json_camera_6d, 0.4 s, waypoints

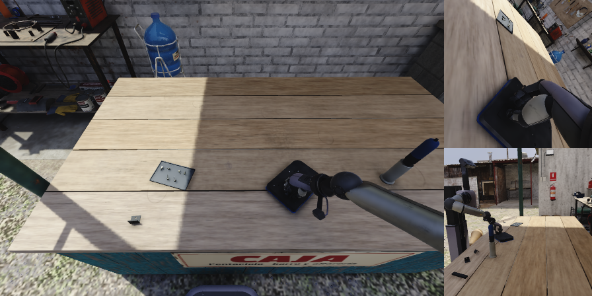R 237 156 653, 0 64 77, -64 -58 49, 11, tips 12 28 104, 20 52 106, 5 51 105, -9 34 55. Base. Head 0 50. Camera 637, 0 -64 -77
{"arm": {"position": [0.237, 0.156, 0.653], "rotation": [-0.764, 0.497, -0.411, -0.645, -0.585, 0.492], "gripper": 0.011, "thumb": [0.012, 0.028, 0.104], "index": [0.020, 0.052, 0.106], "middle": [0.005, 0.051, 0.105], "ring": [-0.009, 0.034, 0.055]}, "base": [0.000, 0.000, 0.000], "head": [-0.001, 0.871]}

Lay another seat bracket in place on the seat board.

{"arm": {"position": [0.238, 0.135, 0.630], "rotation": [-0.764, 0.497, -0.412, -0.645, -0.585, 0.492], "gripper": 0.020, "thumb": [0.013, 0.022, 0.105], "index": [0.019, 0.056, 0.106], "middle": [0.005, 0.055, 0.105], "ring": [-0.009, 0.034, 0.055]}, "base": [0.000, 0.000, -0.001], "head": [0.000, 0.871]}
